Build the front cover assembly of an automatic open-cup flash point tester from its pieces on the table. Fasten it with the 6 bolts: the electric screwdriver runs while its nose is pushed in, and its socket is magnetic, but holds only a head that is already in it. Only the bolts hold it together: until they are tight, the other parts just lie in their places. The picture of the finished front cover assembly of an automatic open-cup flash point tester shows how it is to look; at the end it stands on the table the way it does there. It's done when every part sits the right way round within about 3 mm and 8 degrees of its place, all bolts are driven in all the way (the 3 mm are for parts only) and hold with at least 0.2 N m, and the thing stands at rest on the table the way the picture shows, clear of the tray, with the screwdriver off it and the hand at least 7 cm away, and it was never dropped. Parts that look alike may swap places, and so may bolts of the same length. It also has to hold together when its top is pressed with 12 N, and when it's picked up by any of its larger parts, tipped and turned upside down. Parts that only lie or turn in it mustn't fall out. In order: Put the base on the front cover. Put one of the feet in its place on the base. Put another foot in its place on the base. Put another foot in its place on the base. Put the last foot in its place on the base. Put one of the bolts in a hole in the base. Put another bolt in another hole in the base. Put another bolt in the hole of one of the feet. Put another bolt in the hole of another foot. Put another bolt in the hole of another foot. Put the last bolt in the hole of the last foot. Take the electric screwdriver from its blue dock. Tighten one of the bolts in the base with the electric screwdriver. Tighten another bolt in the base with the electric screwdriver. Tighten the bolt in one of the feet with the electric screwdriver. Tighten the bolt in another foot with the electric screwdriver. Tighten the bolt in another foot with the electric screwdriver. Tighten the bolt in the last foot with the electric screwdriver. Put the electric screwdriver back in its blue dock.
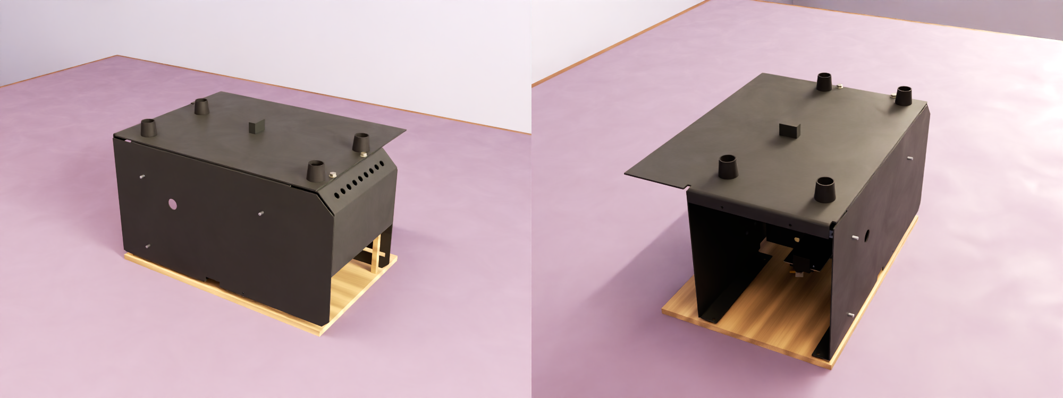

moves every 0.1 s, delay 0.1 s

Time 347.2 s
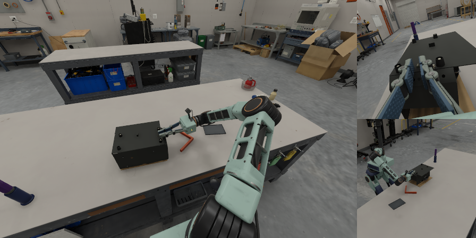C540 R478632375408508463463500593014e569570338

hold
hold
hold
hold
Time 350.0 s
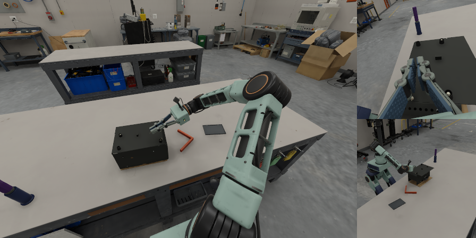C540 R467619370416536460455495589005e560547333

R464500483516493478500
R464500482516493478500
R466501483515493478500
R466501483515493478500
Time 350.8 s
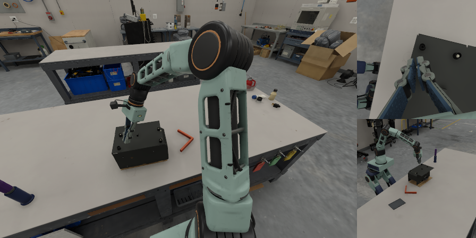C540 R437620356469592477433496574005e518518316

R472500487513495484500
R477500490510496487500
R486504494506497492500
R492506496504498496500
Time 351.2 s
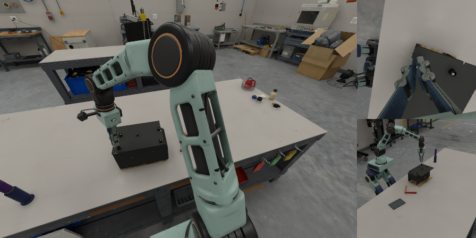C540 R425620350494600493427500568005e499519311

R497505498
hold
hold
hold
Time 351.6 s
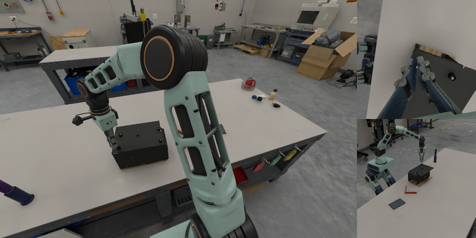C540 R424622350495600494426500568005e497519311

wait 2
R500500500500500499500
hold
R500500500
hold
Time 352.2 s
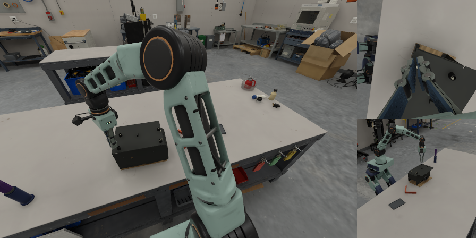C540 R424622350495600494426501568005e497519311

hold
R501502502
R502503503
R502504504
R502504503
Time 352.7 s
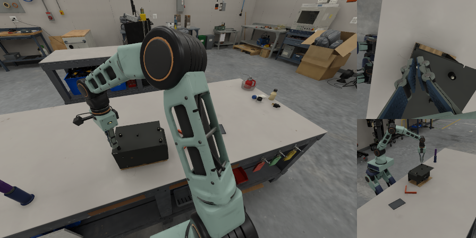C540 R424622351495600494426501568005e497519311

R502505503
R501505501
R500505501
R500505500
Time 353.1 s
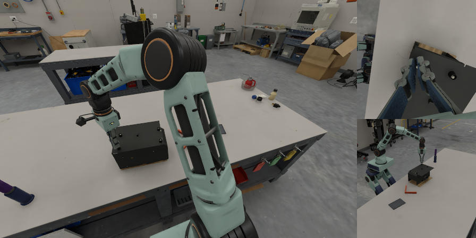C540 R425624352495600494426501568005e497520312

R500505500
R500504500
R500503500
R500502500
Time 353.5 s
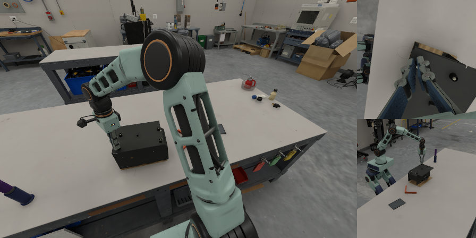C540 R425626352495600494426501568005e497520313

R500502500
hold
R500500500
hold
hold
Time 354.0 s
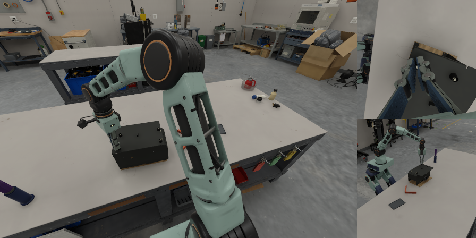C540 R425627352495600494426501568005e496520313

hold
hold
hold
hold
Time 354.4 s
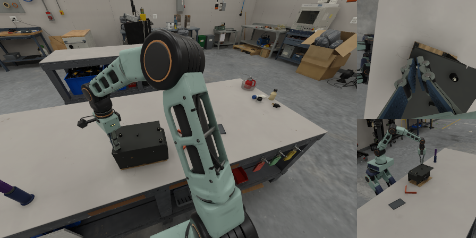C540 R425627352495600494426501568005e496520313

hold
hold
hold
hold
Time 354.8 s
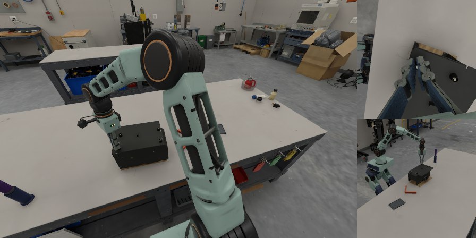C540 R425627352495600494426501568005e496520313

R500499499
hold
hold
hold
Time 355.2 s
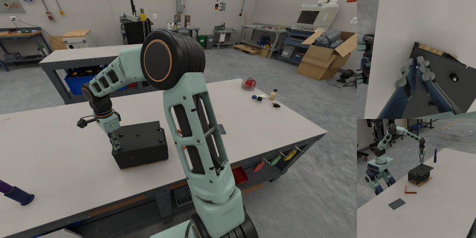C540 R425626352495600494426501568005e497520313

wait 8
R500499501
R500499501499500501500
hold
hold
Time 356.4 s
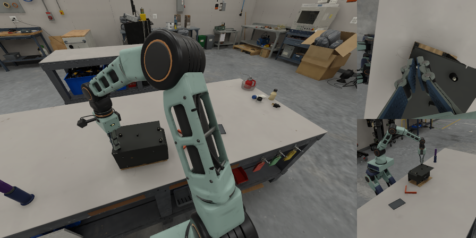C540 R425626352495600494426501568005e497520313

hold
hold
hold
hold
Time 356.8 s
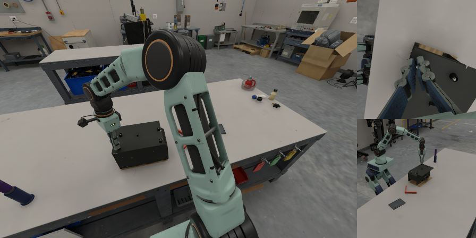C540 R425626352495600493426501568005e497520313

hold
hold
R500500500500500500514
R500500500500500500505
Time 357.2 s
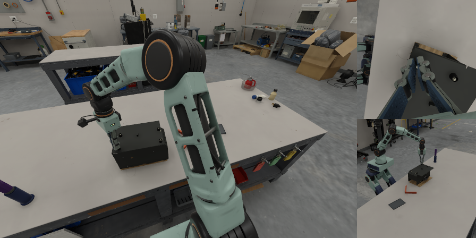C540 R425626352495600493426501568006e497520313

hold
hold
hold
hold
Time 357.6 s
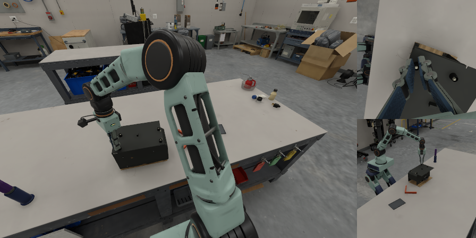C540 R425626352495600493426501568011e497520313

hold
hold
hold
hold
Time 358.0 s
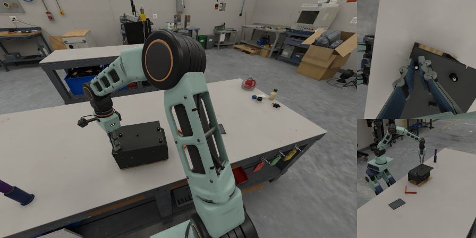C540 R425626352495600493426501568011e497520313

hold
hold
hold
hold
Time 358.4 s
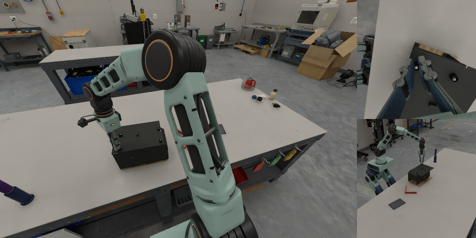C540 R425626352495600493426501568011e497520313

hold
hold
hold
hold
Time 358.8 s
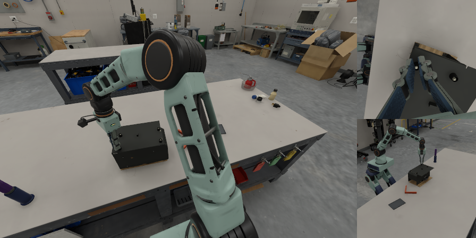C540 R425626352495600493426501568011e497520313

hold
hold
hold
hold
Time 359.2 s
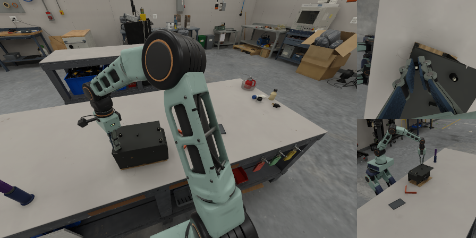C540 R425626352495600493426501568011e497520313

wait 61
R500500500500500500513
R501498500
R502498501
R504501501
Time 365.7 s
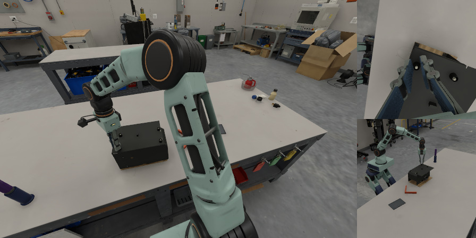C540 R425626352495600493426500568024e497520313

R505504501
R503505501
R501505500
hold
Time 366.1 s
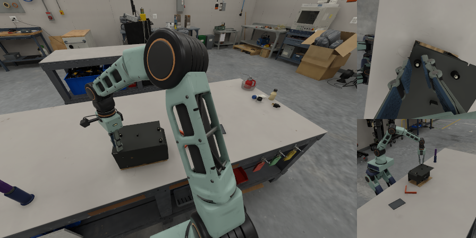C540 R427627352494600493426500568024e498520313

hold
hold
hold
R500500501500500500476
hold
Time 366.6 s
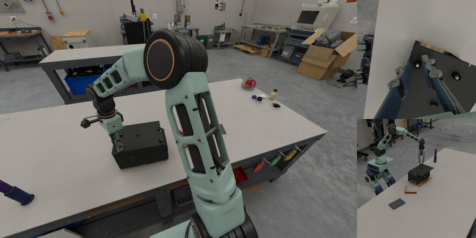C540 R427628352495600493426501568024e498520313

R500500500
hold
hold
hold
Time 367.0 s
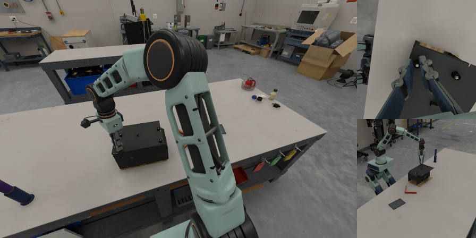C540 R427628352495600493426501568014e498520313

hold
hold
hold
hold
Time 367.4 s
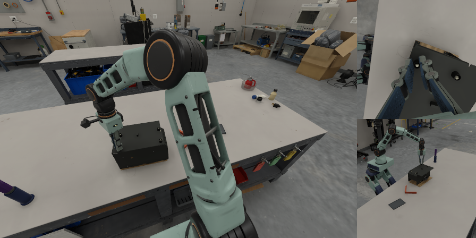C540 R427628352495600493426501568014e498520313

hold
hold
R499501500
hold
